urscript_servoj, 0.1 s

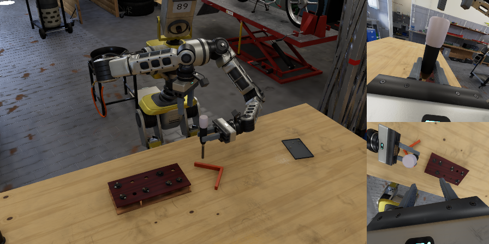R joints 113 34 -88 96 -69 102 29, 427 -126 1131, -1 0 -100, 58 -82 0, 58. L joints 39 25 -50 91 -55 46 -77, 452 -63 996, 1 -100 -1, -100 -1 0, 29. Torso joints 417. Base. Camera 1428 -606 1794, -76 36 -55, 42 91 0
servoj([1.9772, 0.5881, -1.5441, 1.6713, -1.2023, 1.7851, 0.5140]) # right
rq_move(121) # right
servoj([0.6861, 0.4424, -0.8651, 1.5795, -0.9566, 0.8029, -1.3373]) # left
rq_move(188) # left
set_torso([0.417])
set_base([0.000, 0.000, 0.0000])

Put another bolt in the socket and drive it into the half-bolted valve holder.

servoj([1.9776, 0.4607, -1.5581, 1.5696, -1.2047, 1.7556, 0.5936]) # right
servoj([0.6833, 0.4460, -0.8651, 1.5896, -0.9583, 0.7981, -1.3372]) # left
rq_move(255) # left
set_torso([0.420])
